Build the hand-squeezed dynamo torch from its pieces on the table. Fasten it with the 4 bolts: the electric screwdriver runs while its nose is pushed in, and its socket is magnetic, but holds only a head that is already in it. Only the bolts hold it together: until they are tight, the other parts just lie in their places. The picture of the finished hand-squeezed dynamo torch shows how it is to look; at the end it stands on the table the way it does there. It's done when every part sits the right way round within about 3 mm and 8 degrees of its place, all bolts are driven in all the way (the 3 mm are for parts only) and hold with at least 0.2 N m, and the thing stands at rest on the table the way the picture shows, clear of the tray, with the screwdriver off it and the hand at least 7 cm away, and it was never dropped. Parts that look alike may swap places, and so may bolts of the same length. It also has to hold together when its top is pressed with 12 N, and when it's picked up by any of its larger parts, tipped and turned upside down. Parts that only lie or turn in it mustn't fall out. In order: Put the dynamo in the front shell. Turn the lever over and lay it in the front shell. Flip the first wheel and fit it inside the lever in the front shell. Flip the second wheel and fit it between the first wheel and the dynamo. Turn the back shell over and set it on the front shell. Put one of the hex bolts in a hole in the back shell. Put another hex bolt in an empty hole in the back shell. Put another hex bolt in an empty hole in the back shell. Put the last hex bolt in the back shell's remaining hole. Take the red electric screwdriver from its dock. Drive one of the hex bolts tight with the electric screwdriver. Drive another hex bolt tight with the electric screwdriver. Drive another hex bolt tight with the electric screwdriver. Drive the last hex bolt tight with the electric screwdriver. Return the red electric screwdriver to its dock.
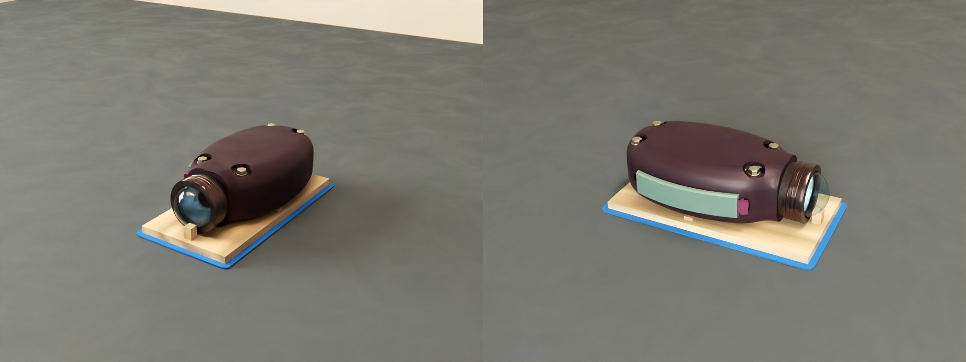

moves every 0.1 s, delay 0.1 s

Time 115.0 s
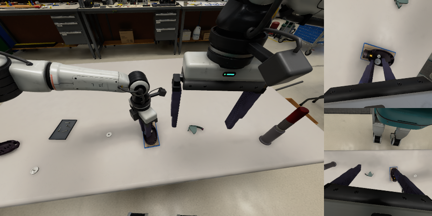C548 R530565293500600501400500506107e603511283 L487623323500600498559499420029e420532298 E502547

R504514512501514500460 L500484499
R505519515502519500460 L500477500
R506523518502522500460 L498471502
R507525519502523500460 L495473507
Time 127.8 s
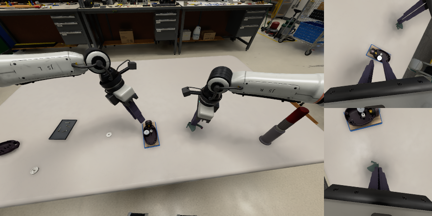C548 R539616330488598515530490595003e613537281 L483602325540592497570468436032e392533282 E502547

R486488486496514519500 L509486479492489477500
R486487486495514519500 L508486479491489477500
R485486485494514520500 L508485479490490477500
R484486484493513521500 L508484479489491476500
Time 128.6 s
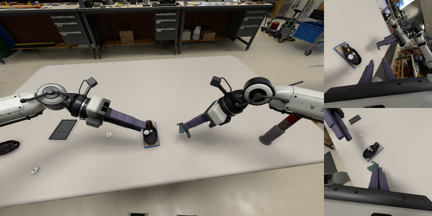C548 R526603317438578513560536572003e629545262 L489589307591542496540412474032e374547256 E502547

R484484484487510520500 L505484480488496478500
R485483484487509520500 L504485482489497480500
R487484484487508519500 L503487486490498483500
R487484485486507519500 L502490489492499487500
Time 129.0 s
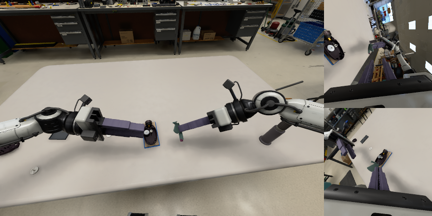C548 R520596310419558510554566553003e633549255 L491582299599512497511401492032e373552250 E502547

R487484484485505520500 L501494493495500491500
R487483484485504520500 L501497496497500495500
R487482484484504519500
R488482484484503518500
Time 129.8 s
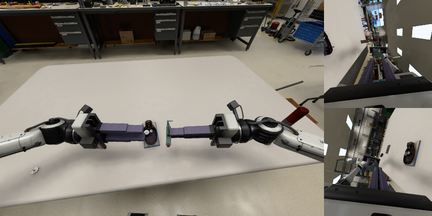C548 R509581297401509504510599508003e632563246 L492579296600500497500400500032e373554249 E502547

R482493494494499507500
R482496498497499503500e492507512
R484499500
R487500499
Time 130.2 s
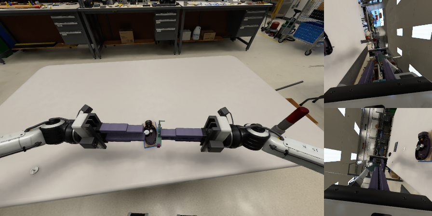C548 R502579295400501502501600499003e629567250 L492579296600500497500400500032e373554249 E502547

R492501500
R496500500
hold
hold
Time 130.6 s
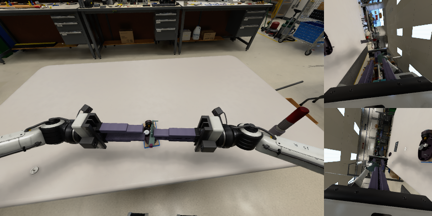C548 R499579295400501503501600499003e628568252 L492579296600500497500400500032e373554249 E502547

R500500500
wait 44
L500500500500500500483
L504500499e501497504
L509499498500500501500
L511499499
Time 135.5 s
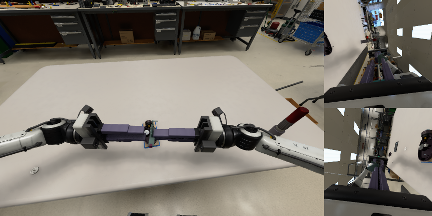C548 R499579295400501503501600499003e628568252 L494579296600500497500400499015e373554250 E502547

L510500499
L507500500
L504500500
hold
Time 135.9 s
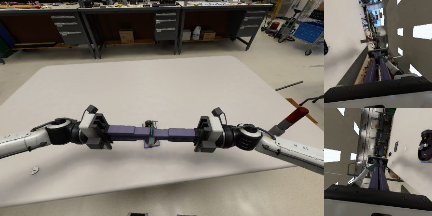C548 R499579295400501503501600499003e628568252 L497579295600501497501400500015e374555252 E502547

L501500500
L500500500500500500485
L500500500
hold
hold
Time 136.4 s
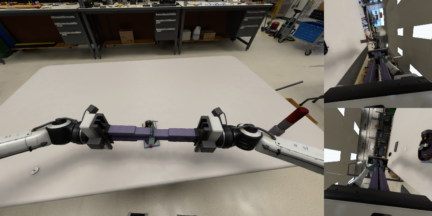C548 R499579295400501503501600500003e628568252 L497579295600501497501400500007e374555252 E502547

hold
L500500500
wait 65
R500500500500500500515
R500500500500500500512
hold
hold
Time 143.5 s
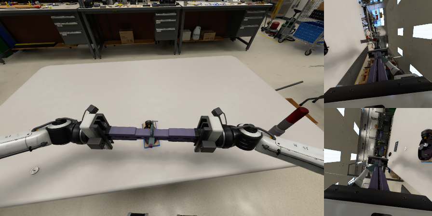C548 R499579295400501503501600499003e628568252 L497579295600501497501400499003e374555252 E502547

hold
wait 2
R503500500 L499500500
R507500500 L497500500
R514500500 L496500500501501500500
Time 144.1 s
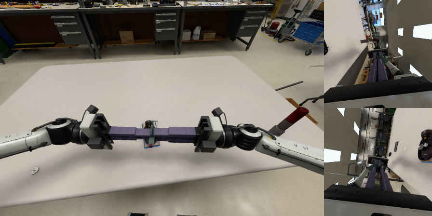C548 R500579295400501503501600499015e628567251 L497579295600501497501400500003e374555251 E502547

R520501499 L495501500502501500500
R523502499500500496500 L495502501506503500500
R521503499500500491500 L496503502511506501500
R516504499500500486500 L499505503515509501500
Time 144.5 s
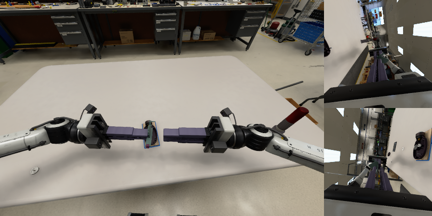C548 R508580295400505503505600499015e633561246 L495580296600501493501400492003e374555253 E502547

R511505499499499482500 L502507504519512501500
R510506500499499479500 L504507504520512501500
R510507501499500478500 L504508504521512501500
R510506500499500478500 L504508504521513501500
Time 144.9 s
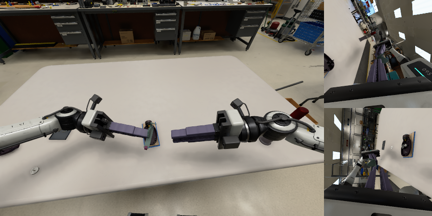C548 R514582295406533502533594499015e636547248 L496583297597507477498407464003e380558261 E502547

R511506499499500477500 L503508505522513502500
R512506499499500477500 L503509504522514502500
R513505500499500476500 L503510504521514501500
R512505500499500478500 L503509505520514501500
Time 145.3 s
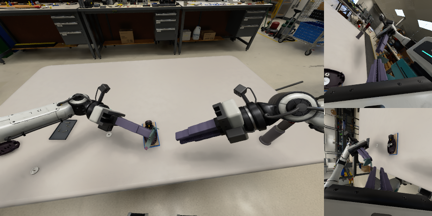C548 R519585294423563502563577498015e634537255 L497587299590519461489424436003e387560271 E502547

R510504500499501481500 L502509506520513502500e515494520
R508503500500501486500 L502509506521514502500
R506501500500500492500 L502510506521515502500
R503500500500500496500 L502510506520515502500
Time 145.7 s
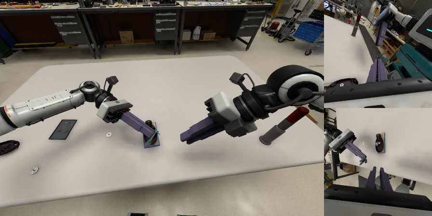C548 R523586294441581502581559497015e631532261 L498591301580535451474447419003e395557280 E502547

L502509506519515502500
L502509506519515502500
L502510507519515502500
L501510508519516503500
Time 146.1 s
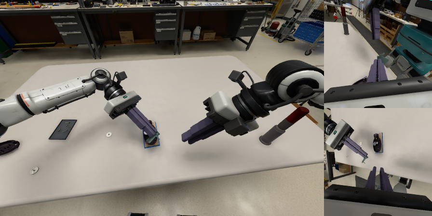C548 R523586295443582502582557497015e630531261 L499595303566553447456471415003e402555287 E502547

L501510508520517503500
L501510508519516504500
L501510509518516504500
L501510510519517505500e515486511
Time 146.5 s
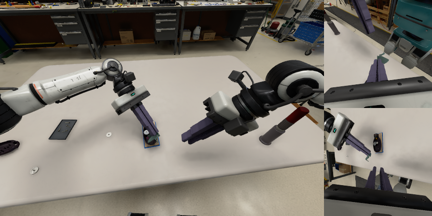C548 R523586294443582502582557497015e630531261 L499600307550571451436492424003e410550292 E502547

Re500496500 L501510510520518505500
L501509510520518506500
L501510511519518507500
L501510511518517507500
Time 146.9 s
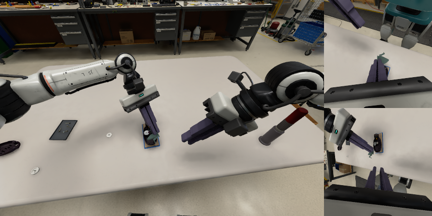C548 R523587295443582502582557497015e630531261 L499606311531588463417506444003e417545296 E502547

L501508511517516507500
R500500500 L501507511517517508500
L501508512517517508500
L501509511516515508500
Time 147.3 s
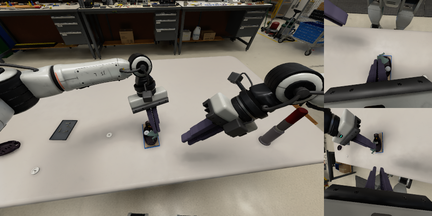C548 R523587295443582502582557497015e630531261 L499610316512598483405507471003e423540299 E502547

L501511510513512507500
L501512507509508505500
L500511504505505503500
L500510501503503501500
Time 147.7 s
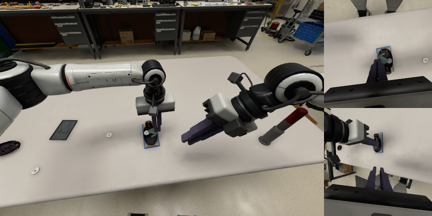C548 R523587295443582502582557497015e630531261 L499615320502600499401501487003e428539300 E502547

L500508500
L500504500
hold
hold
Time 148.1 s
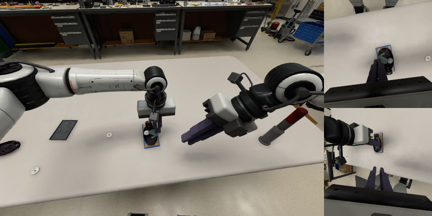C548 R523587295443582502582557497015e630531261 L499618320501600501401501489003e428540300 E502547

hold
L500500500
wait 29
L500501499499501501500
L499503499499502502500
L499504499
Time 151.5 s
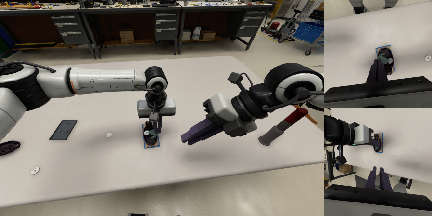C548 R523587295443582502582557497015e630531261 L499619320500600500400500490003e429541300 E502547

L500503500
L500502500
L500502500
hold
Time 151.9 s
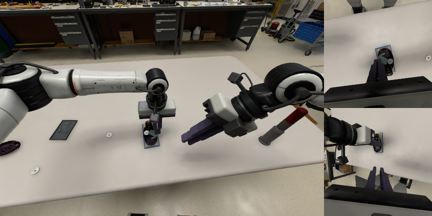C548 R523587295443582502582557497015e630531261 L499620320500600500400500491003e429541300 E502547

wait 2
L501499500
L500499500
hold
L500500500
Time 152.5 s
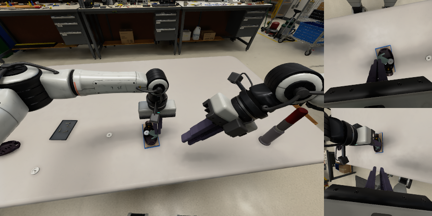C548 R523587295443582502582557497015e630531261 L499620320499600500400499491003e429541300 E502547

hold
hold
L499500501
L500500500
hold
L500500500
hold
hold
L500500500
hold
L500501500
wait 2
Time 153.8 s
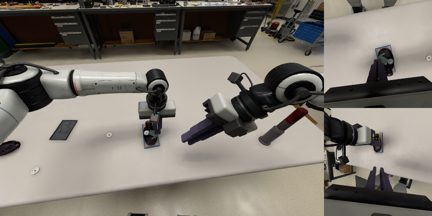C548 R523587295443582502582557497015e630531261 L499620320499600500400499491003e429541300 E502547

L500500500
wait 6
L500501500
L500503500
L500504500
L500504500
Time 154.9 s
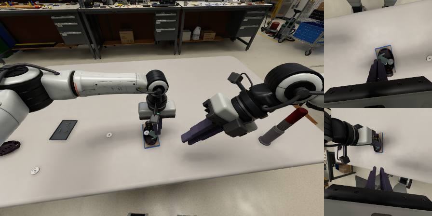C548 R523587295443582502582557497015e630531261 L499622320499600500400499491003e429542300 E502547

L500504500
L500504500
hold
L501502500
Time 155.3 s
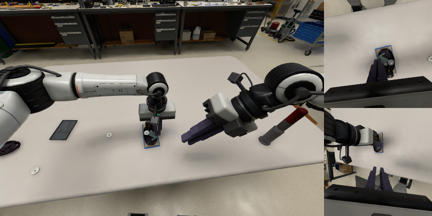C548 R523587295443582502582557497015e630531261 L499623320499600500400499491003e429543300 E502547

hold
L500500500501499500500
L500500500
L500500500500501500500
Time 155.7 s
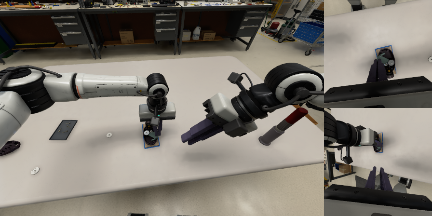C548 R523587295443582502582557497015e630531261 L499623320499600500401499490003e429543300 E502547

hold
L500500500500499500500
L500500500500499500500
L500500500500501500500
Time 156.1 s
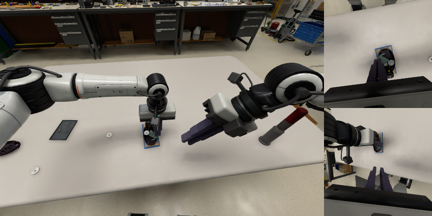C548 R523587295443582502582557497015e630531261 L499624320499600500401499490003e429543300 E502547

hold
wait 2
L500501500
hold
hold
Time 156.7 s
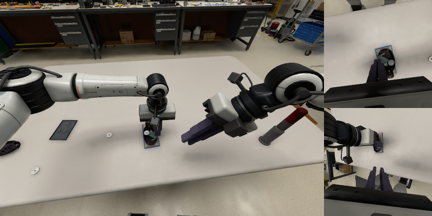C548 R523587295443582502582557497015e630531261 L499624320499600500400499491003e429543300 E502547

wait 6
L500501500
L500501500500500500515
L500501500500500500507
hold
hold
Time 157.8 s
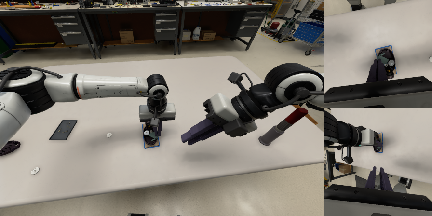C548 R523587295443582502582557497015e630531261 L499624320499600500400499491003e430543300 E502547

hold
hold
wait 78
L500498500
L500495500
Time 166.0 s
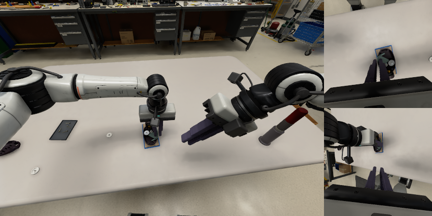C548 R523587295443582502582557497015e630531261 L499624320499600500400499491010e429543300 E502547

L500492500
L500488500500500500505
L500482500
L497477499500499500530
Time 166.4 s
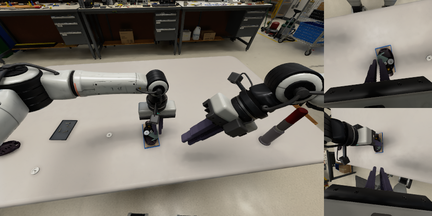C548 R523587295443582502582557497015e630531261 L499618320499600500400499491010e429540300 E502547

L491476497500497500500
L483478495499495500500
L472484492499492500500
L464490489500489500500
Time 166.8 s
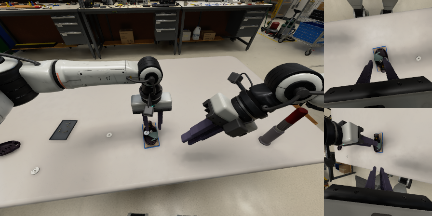C548 R523587295443582502582557497015e630531261 L492609318500600500401500483040e420536298 E502547

L459495487500488500500
L457498487499488500500
L458499487499487500500
L458499486500487501500
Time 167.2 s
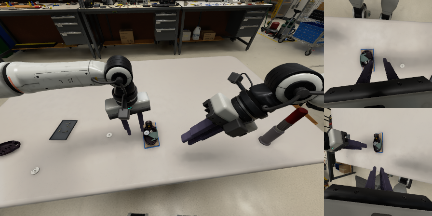C548 R523587295443582502582557497015e630531261 L473607312500600500407501464040e402535289 E502547

L456500486500487501500
L454501485499487500500
L454502484499486500500e464498464
L454503485499486501500
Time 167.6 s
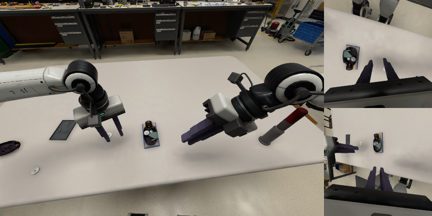C548 R523587295443582502582557497015e630531261 L454608305501600501416501446040e385535275 E502547

L456503486499487501500
L458503487499488500500
L459502488500488500500
L459503488500488501500
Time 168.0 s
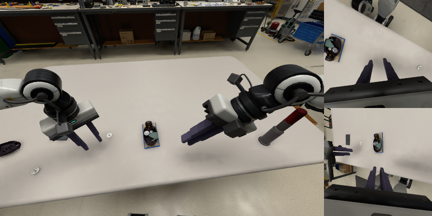C548 R523588295443582502582557497015e630532261 L435610300501600500428501430040e373536256 E502547

L457504487500488501500
L454506486499487500500
L453507486499486500500
L454508486500486501500
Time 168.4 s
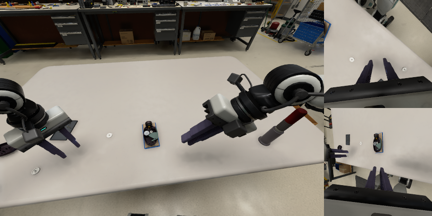C548 R523588295443582502582557497015e630532261 L415612294501600500444500417040e367536236 E502547

L455508486500487501500e496502460
L457508486500488500500
L458508487500488500500
L459509488500488501500
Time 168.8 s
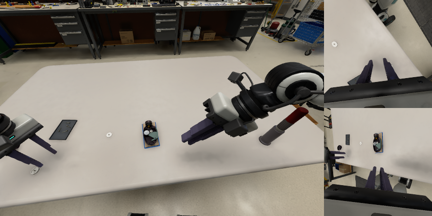C548 R523587295443582502582557497015e630531261 L395615288501600500461501408040e367535220 E502547

L463513489500489501500e502502480
L469515490500491501500
L480514493500494500500
L489513496500497500500
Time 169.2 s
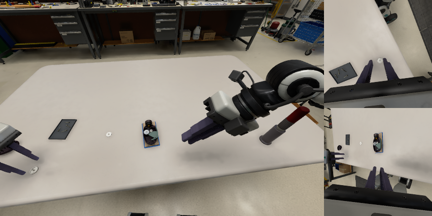C548 R523585295443582502582557497015e630531261 L382620284501600500474501403040e367534212 E502547

L495510499
L499506500500499501500
L500503500
hold
